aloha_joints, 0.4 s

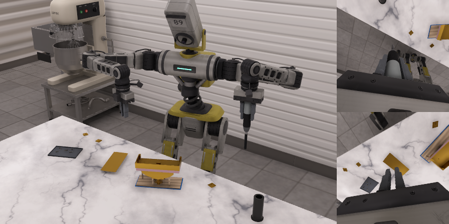R joints 99 54 -91 119 -82 92 -88, 374 -194 236, -1 0 -100, 44 90 0, 12. L joints 101 77 -77 107 -80 111 33, 370 380 322, 0 0 -100, 0 -100 0, 30. Torso joints 408. Base. Camera 1889 722 1031, -83 -38 -41, -41 91 -2
[1.765, 1.340, -1.352, 1.868, -1.396, 1.946, 0.568, 0.28, 1.724, 0.935, -1.594, 2.085, -1.436, 1.612, -1.534, 0.11, 0.408, 0.000, 0.000, 0.000]

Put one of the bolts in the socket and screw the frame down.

[1.767, 1.339, -1.351, 1.869, -1.395, 1.949, 0.570, 0.00, 1.628, 1.149, -1.637, 2.021, -1.555, 1.549, -1.598, 0.11, 0.408, 0.000, 0.000, -0.001]
